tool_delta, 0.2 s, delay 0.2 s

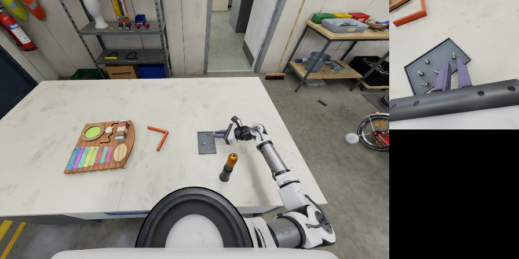R 120 646 472, -76 54 36, 43 0 91, 14. Base. Head 0 52. Camera 685, 0 79 62, 100 0 0

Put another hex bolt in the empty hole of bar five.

R502500530500500500500 B500500500 E500500
